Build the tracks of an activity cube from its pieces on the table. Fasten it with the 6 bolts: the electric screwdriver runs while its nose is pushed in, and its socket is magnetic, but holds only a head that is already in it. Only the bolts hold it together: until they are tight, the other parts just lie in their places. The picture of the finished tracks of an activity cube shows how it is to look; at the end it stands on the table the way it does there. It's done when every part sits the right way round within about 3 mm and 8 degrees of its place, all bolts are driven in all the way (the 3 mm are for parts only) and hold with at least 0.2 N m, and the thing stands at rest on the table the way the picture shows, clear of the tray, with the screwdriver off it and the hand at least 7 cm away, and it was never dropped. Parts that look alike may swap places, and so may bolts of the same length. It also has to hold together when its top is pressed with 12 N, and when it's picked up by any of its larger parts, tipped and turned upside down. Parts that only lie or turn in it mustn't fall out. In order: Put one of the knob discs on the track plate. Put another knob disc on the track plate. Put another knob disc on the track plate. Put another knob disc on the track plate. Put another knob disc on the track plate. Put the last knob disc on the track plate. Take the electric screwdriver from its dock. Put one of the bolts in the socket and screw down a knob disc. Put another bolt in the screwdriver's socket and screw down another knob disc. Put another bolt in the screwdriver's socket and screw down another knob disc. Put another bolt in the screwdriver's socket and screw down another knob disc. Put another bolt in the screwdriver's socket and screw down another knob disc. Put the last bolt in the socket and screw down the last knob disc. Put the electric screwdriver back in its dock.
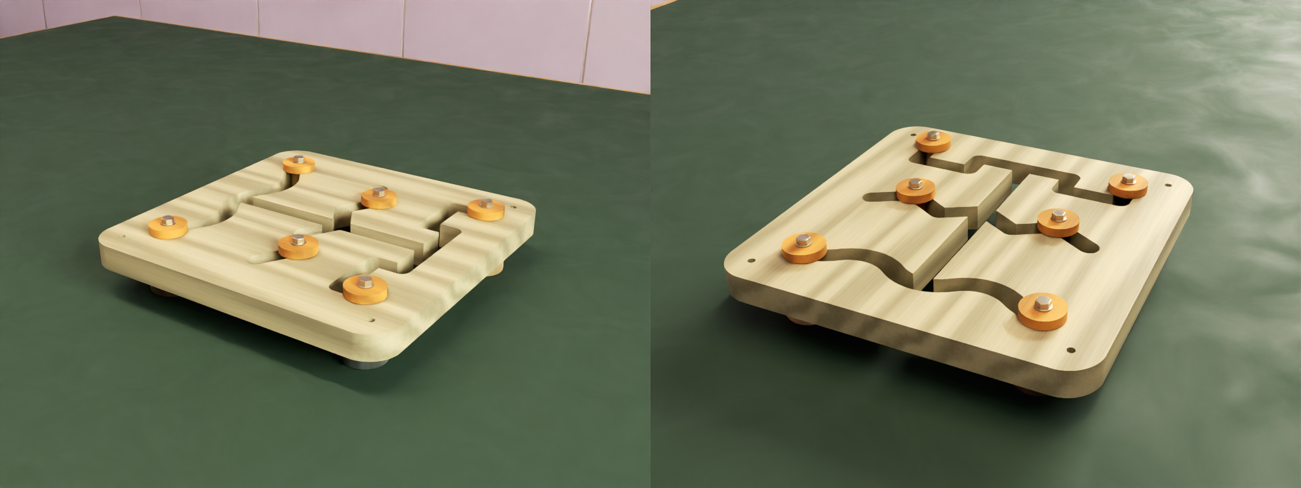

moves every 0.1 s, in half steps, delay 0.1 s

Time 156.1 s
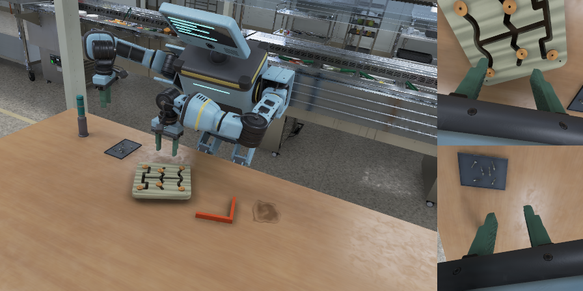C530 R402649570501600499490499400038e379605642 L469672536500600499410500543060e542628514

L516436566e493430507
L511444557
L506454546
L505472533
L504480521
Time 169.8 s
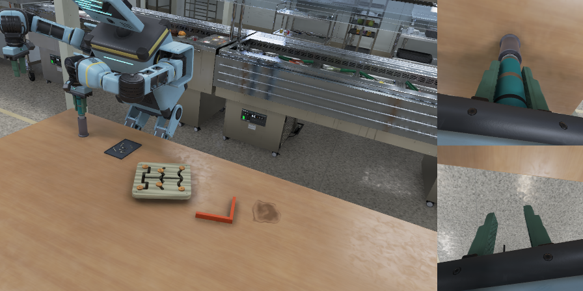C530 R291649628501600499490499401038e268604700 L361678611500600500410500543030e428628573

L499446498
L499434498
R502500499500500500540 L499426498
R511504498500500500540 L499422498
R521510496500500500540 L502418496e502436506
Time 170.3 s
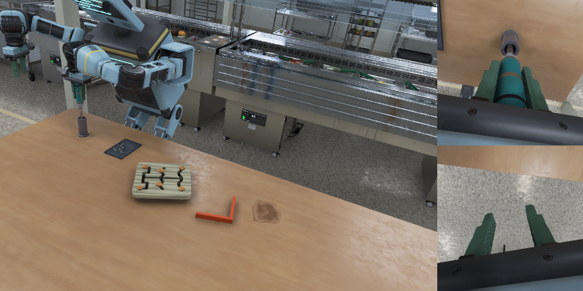C530 R292649628501600499490500401058e268604700 L360660611500600500410500543030e427619574

R539518491500500500540 L507418488e513422506
R557524489500500500528e505492471 L512420478e524432504
R573530484 L524436456e544440498
R582538482 L538458434
R587534479 L546472420e566486481
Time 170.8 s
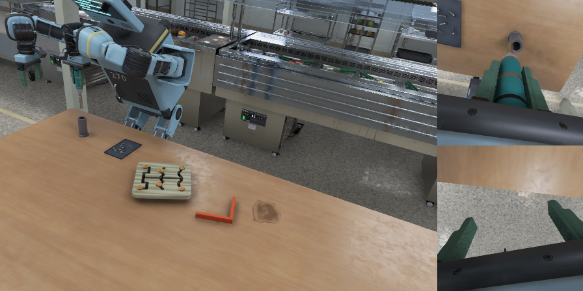C530 R308656624500600499490499401100e269602690 L365641602500600500410500543030e436602574

R591542481 L551496414
R588540481 L553504413e569508481
R588538481 L555504412e573494488
R587534484 L554500410
R588536485 L551500410e559504495
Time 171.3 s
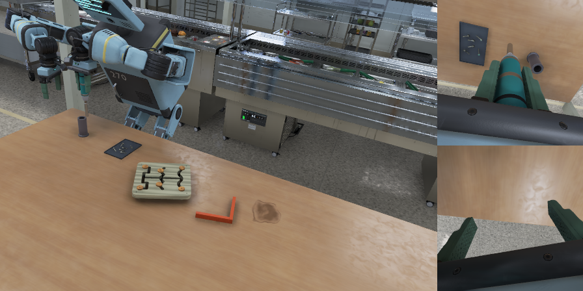C530 R332667619500600500490500401100e276600669 L380641577500600500410500543030e455603569

R587540484e542502422 L548504416
R582540482 L541500428
R573534484 L530494447
R562532488 L520500465
R541518490 L509496485
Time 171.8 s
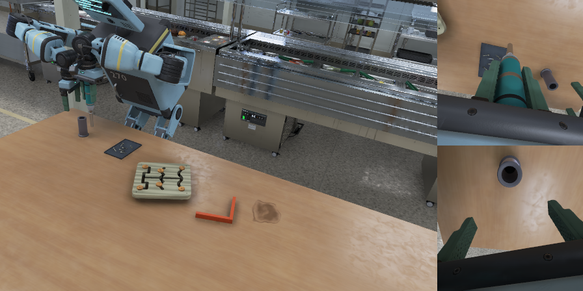C530 R353677615500600500490500401100e288602650 L390642560500600500410500543030e465605569

R526510495 L502498496
R512504497
hold
hold
hold
hold
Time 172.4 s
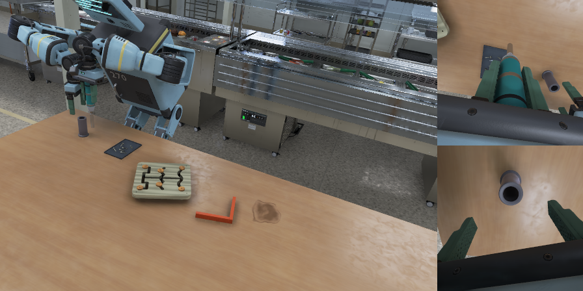C530 R356678614501600499490500401100e291602647 L390642560500600500410500543030e465605569

B500501500
B500503500
L500498500 B499507500
B499512500
B499516500
B499520500
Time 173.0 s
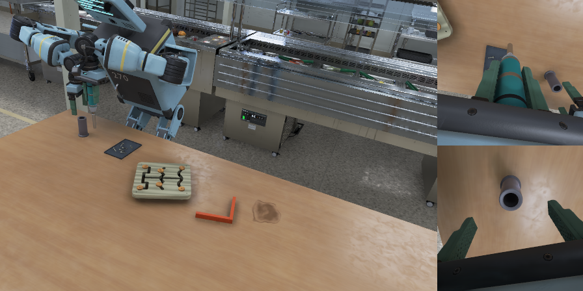C530 R361678612501600499490499401100e295602645 L394642558500600500410500543030e469605567

B499523500
B498526500
B498529500
B498532500
B498534500
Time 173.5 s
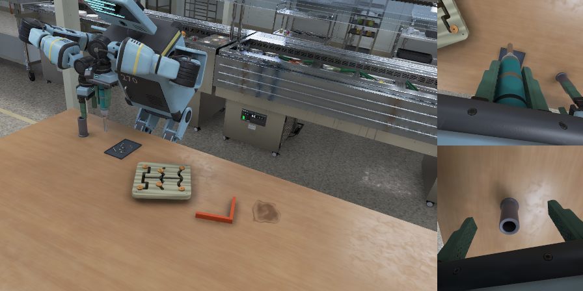C530 R375678607501600499490499401100e309602640 L408642553500600500410500543030e483605561

B497536500
B497537500
B498538500
B498538500
B497537500
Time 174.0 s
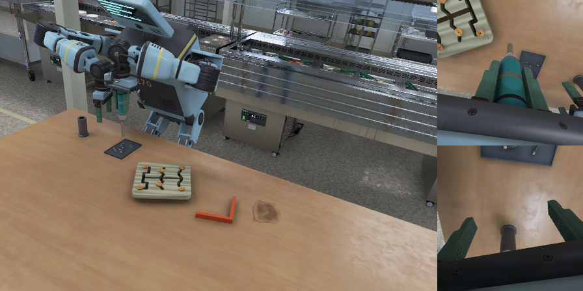C530 R394678599501600499490500401100e328602632 L427642545500600500410500543030e502605554

B497537500
B498536500
B498534500
B498532500
B498530500
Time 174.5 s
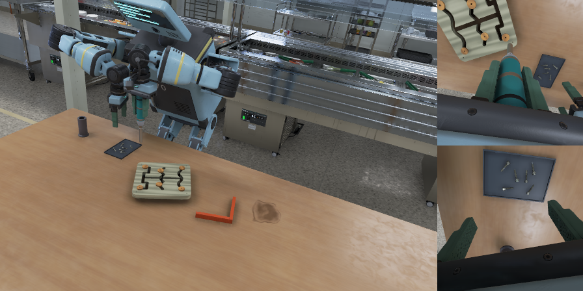C530 R412678592501600500490500401100e346602625 L445642538500600500410500543030e520605547

B498528500
B498525500
B499521500
B499518500
B499514500
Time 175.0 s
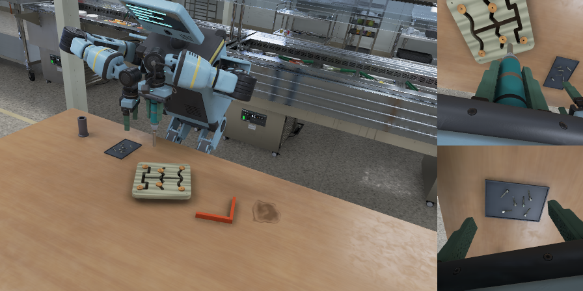C530 R424678588501600499490500401100e358602621 L457642533500600500410500543030e532605542

B499509500
B500505500
hold
hold
hold
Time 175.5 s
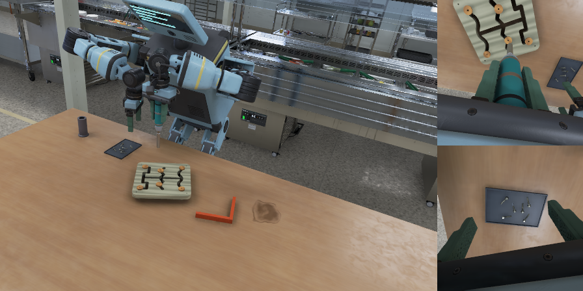C530 R426678587501600499490500401100e360602620 L460642532500600500410500543030e535605541

hold
hold
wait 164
R498502501500502500460
R498506504500510500460
R495516508500520500460
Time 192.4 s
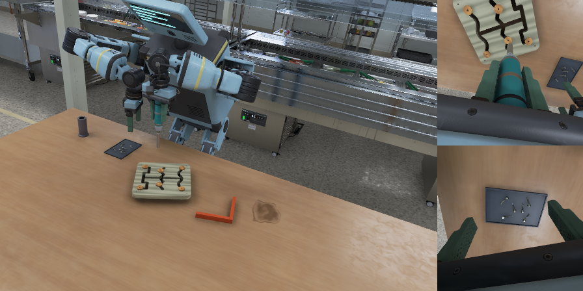C530 R426678587501600499488500401092e360603620 L460642532500600500410500543030e535605541

R492528510500534500460
R489540512500550500460
R482550516500566500460
R480556520500576500471e487522506
R484560520500578500500
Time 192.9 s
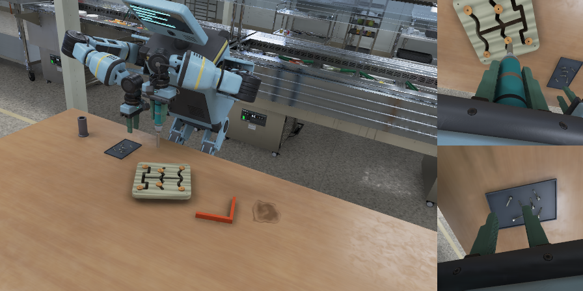C530 R423689591500600499446500416020e357608621 L460642532500600500410500543030e535605541

R488562518500570500500
R490562514500552500500
R494552509497532499500e498530497
R498536504498516501500
R500522500
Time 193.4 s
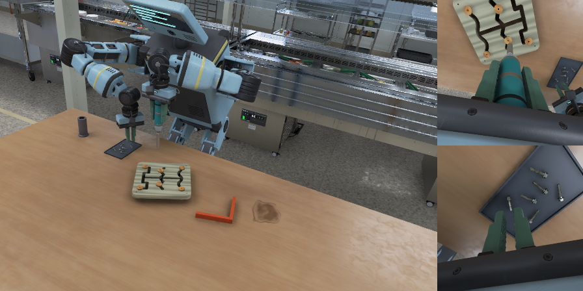C530 R420704595500600499413499451012e356616620 L460642532500600500410500543030e535605541

R500510500500500500500
R500502500
hold
hold
hold
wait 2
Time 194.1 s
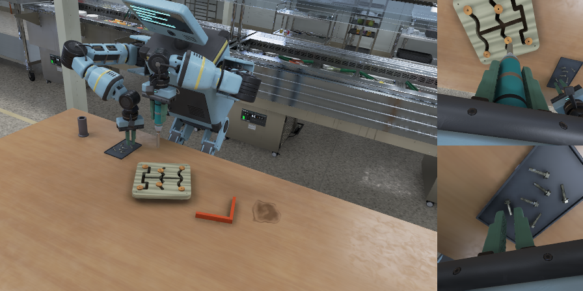C530 R420706594500600499412499452012e356617620 L460642532500600500410500543030e535605541

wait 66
R501504502
R501508502
R502510499
R502510499
R500508500
R500506500
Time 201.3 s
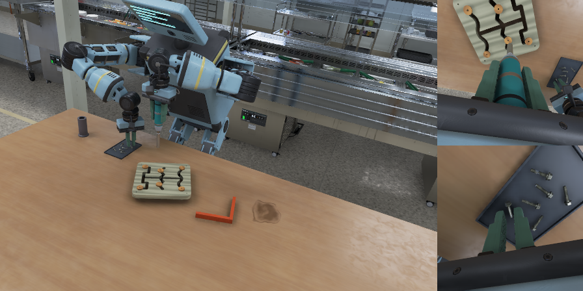C530 R421708594500600499412499452012e357619619 L460642532500600500410500543030e535605541

R499506498
R499506498
R500504500
hold
hold
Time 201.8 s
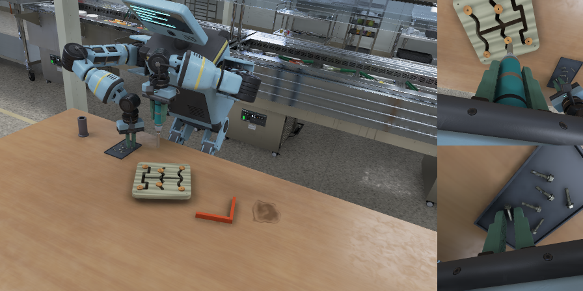C530 R421709594500600499412499452012e357620619 L460642532500600500410500543030e535605541

R500500500500500500488
hold
hold
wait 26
R500498500
R498488501
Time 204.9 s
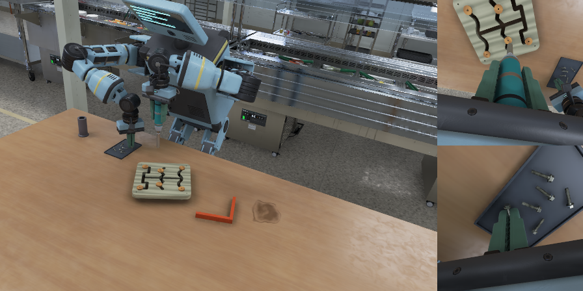C530 R421709594500600499412499452003e357620619 L460642532500600500410500543030e535605541

R498472501
R500448500e496462512
R501430494498492497500 Le500500500
R509436473486464490500e486464523
R519456459479438483500
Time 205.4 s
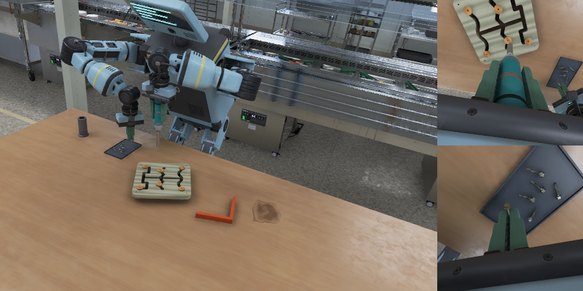C530 R421698593502600497415500447003e354612623 L460642532500600500410500543030e535605541

R528464444474426474500
R532486450479424471500
R529492453483430470500
R526496456486434468500
R526498459490436466500e492582503
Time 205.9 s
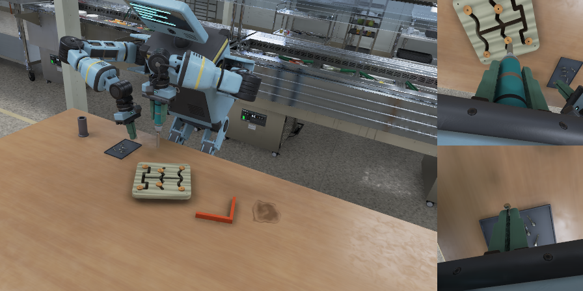C530 R428691579532594489466501406003e350618627 L460642532500600500410500543030e535604541

R528498455495438463500e505612492
R530498451498442461500e524620477
R533494445500452457500e543608467
R538496442506464451500
R540490433508478447500
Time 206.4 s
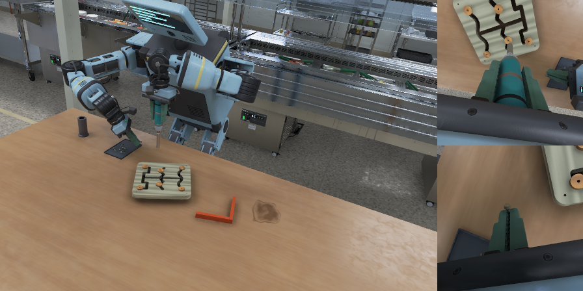C530 R436690566566574512517501401003e358646621 L460642532500600500410500543030e534605541

R541490421509502441500
R543488408509526437500
R547488407507538441500 L506498498
R554486415504540447500 L512502497
R563488435501534461500 L508518497
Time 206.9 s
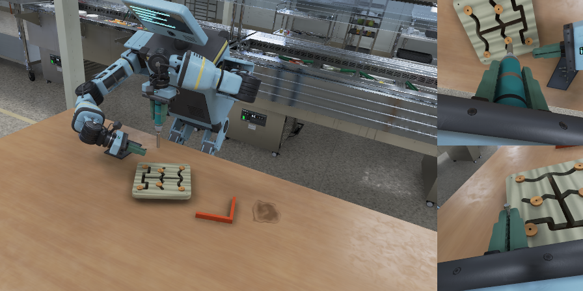C530 R448687543596527504504500400003e376664614 L460642532500600500410500543030e536605541

R563492457501522476500 L498530497
R550496477500512488500 L492526498
R532500491 L491516501
R515500497
R506500501500500500500 L498500501
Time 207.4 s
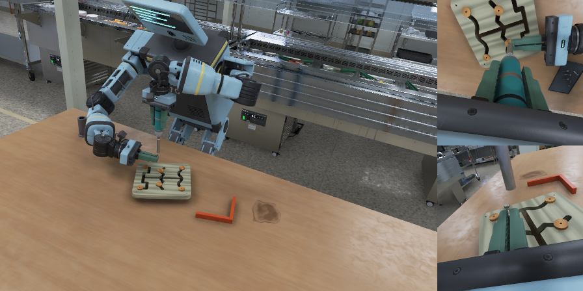C530 R461685535599512490490501400003e384669613 L460648532500600500410500543030e535608541

hold
hold
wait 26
L501500502
L502504506
L502508511
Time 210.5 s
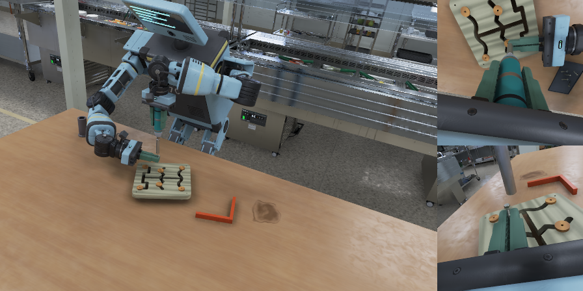C530 R461685535599511490490501400003e384669613 L460648532500600500410500543030e535609540

L502510511
L503512508
L501508504
L501506502
L501504502
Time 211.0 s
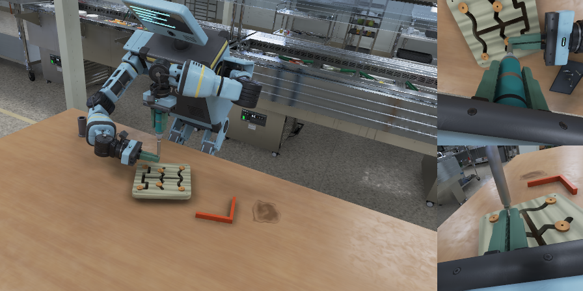C530 R461685535599511490490501400003e384669613 L460651534500600500410500543030e536610540

L500504500500502500500
L498502501500516500500
L498502501500534500500e500498500
L498502501498554501500
R500498500 L500500500500568500500
